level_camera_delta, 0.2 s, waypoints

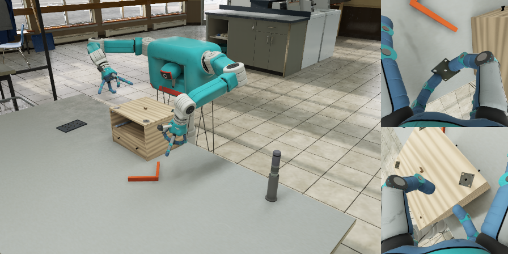R -378 550 1607, 51 68 -52, -46 73 50, 40, tips 0 -26 111, 96 0 108, 0 27 111, -96 0 108. L -78 675 1267, -26 93 26, -93 -31 19, 19, tips 0 17 111, 85 0 117, 0 -15 111, -86 0 117. Base. Camera 1588, 0 43 90, 100 0 0

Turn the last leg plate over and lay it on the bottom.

R504481506466483498499i500500500m500500500r500500500 L482477526510498509486t500497498i500500500m500504498r501500500 B500500500
